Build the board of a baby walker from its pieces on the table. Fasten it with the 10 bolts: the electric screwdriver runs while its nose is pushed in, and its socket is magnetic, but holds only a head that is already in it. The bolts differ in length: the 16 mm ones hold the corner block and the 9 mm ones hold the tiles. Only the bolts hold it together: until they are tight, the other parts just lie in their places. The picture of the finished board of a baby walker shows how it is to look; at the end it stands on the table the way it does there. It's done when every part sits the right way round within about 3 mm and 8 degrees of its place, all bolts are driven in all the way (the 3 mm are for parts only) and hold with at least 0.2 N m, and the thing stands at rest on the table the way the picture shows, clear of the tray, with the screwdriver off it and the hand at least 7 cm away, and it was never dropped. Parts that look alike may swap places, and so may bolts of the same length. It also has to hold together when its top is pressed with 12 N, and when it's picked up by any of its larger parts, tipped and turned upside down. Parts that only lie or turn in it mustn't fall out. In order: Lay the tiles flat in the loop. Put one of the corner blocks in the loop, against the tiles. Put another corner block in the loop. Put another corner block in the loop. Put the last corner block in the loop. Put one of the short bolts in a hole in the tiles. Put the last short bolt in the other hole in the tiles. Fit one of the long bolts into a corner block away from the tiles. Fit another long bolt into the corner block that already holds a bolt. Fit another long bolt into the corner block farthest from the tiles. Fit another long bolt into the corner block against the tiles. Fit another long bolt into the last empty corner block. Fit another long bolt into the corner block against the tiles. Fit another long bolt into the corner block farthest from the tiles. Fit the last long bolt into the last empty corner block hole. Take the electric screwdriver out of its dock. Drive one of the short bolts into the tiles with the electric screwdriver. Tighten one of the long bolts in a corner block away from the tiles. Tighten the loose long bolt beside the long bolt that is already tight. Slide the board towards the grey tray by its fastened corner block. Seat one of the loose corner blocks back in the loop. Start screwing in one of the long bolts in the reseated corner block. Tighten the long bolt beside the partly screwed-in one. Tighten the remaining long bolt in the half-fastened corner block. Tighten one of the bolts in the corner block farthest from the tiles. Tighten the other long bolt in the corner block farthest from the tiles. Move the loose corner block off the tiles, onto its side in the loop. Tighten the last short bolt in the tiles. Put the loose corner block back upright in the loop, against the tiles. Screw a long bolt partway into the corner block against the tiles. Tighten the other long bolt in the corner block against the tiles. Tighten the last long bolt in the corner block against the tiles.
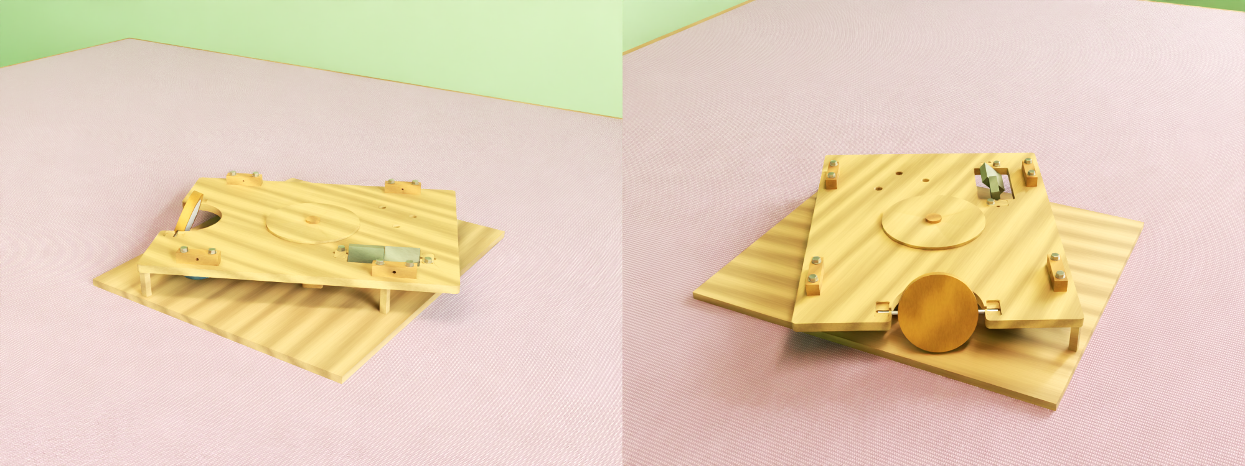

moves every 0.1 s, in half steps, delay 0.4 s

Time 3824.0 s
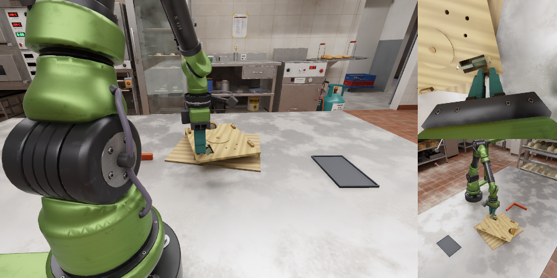C526 R488571369500600500521500402014e470457319

R500500500
R500500500
R500500500500500500497
hold
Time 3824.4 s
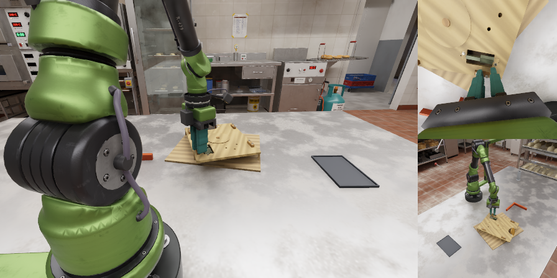C526 R487571370500600500561500421017e472457319

hold
hold
hold
hold
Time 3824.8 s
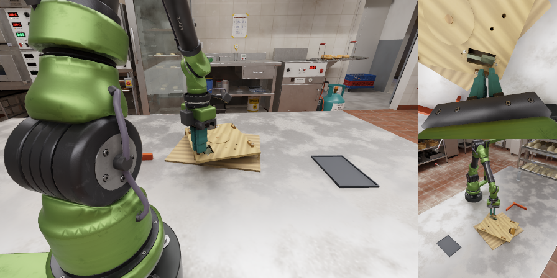C526 R487571370500600500564500423011e472457319

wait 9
R501500501
R500500503500500500497
R500500503500500500508
hold
R500500500500500500497
hold
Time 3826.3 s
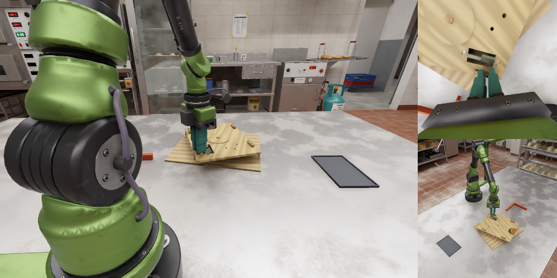C526 R487571370500600500564500423011e472457319

hold
R500500500500500500497
hold
R500500500500504500500
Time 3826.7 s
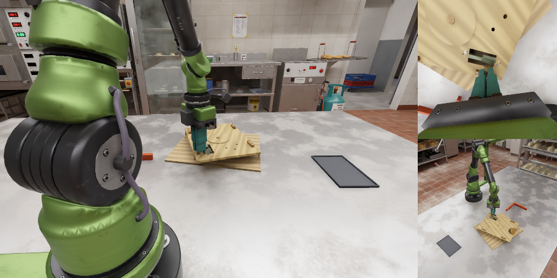C526 R487571370500600500564500423007e472457319

R501500499500516500500
R501500499500532500500
R503500497500554500500
R503500497500570500500
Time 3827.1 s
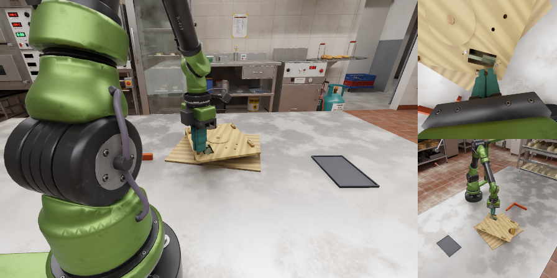C526 R487571370500600500564500423006e472457319

R501498496500576500500
R501498496500578500500
R500498497500578500500
R500498497500578500500
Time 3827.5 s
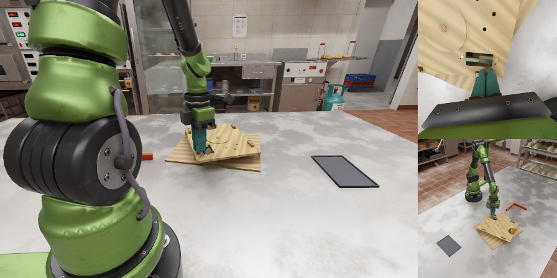C526 R488571370500600500544500410006e471457319

R500498497500578500500
R498496496500578500500
R497498497500576500500
R497500497500576500500
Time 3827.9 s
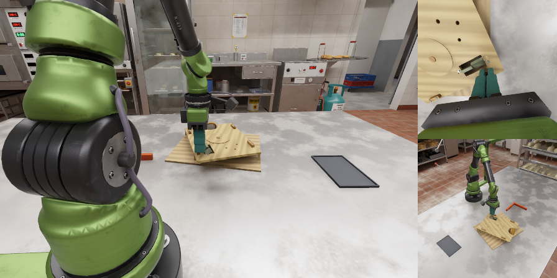C526 R488571369500600500488500401006e469457319

R497500497500578500500
R497498497500578500500
R496498499500578500500e479502505
R496500499500578500500
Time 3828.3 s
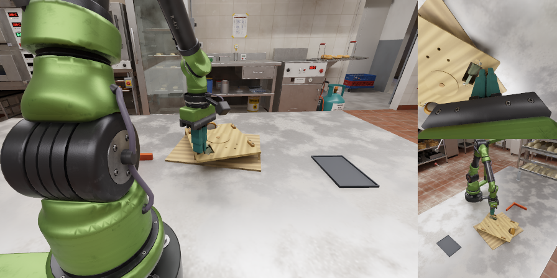C526 R487570369500600500437500423006e467456319

R494500500500578500500
R494498500500578500500
R494498500500576500500
R496500502499576501500
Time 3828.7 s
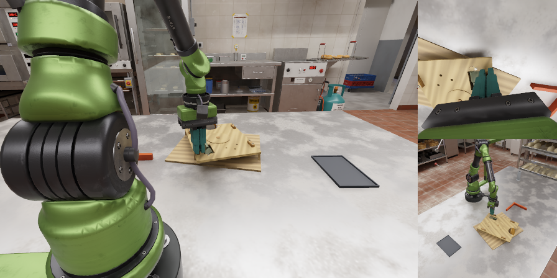C526 R487570368501600500405501470006e464457320

R496500502499578501500
R496498502500578500500
R497498503501578499500
R497498503500578500500
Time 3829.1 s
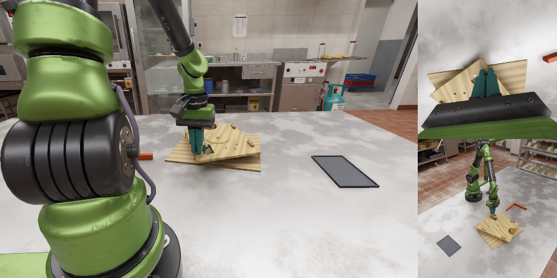C526 R486570368501600500403501526006e460457321

R497500503500578500500
R499500504500576500500
R499500504500576500500
R499498504500574500500
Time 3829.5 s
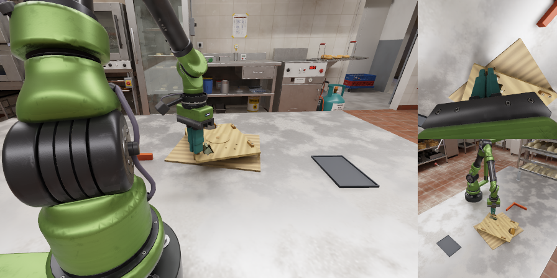C526 R485570369501600500433501574006e457458322

R499498504501562499500
R500500503501544499505
R501500501501524501500
hold
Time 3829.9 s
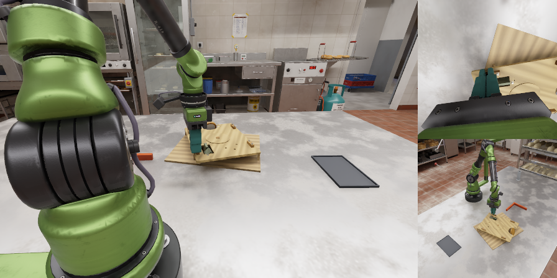C526 R485571369500600499484501599006e453459324

hold
R499500499500496500500
R499500499499484499500
R500500497499468499500
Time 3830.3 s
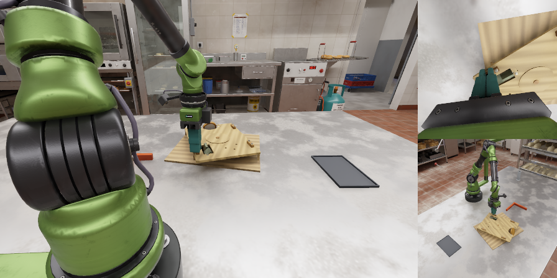C526 R485571370500600500518500598006e450460325

R503500497500446500500
R501500496500430500500e515494492
R501500496500424500500
R501500496500422500500
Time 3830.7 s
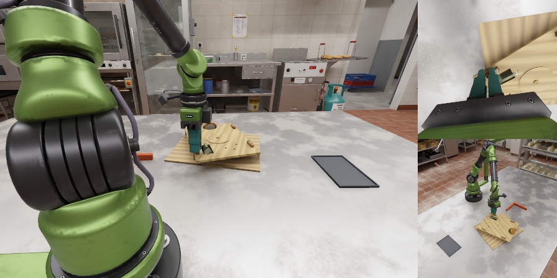C526 R485571370500600499514501599011e451460325

R504500496500422500500
R503500497500422500500
R503500497499424501500
R503500497499424501500
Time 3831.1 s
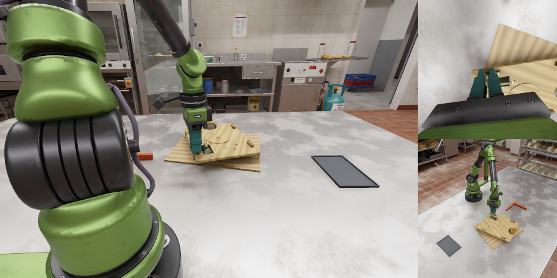C526 R485570369500600500468501595011e454459323

R504500498500422500500
R504498498500422500500
R504500501500422500500
R504500501500422500500
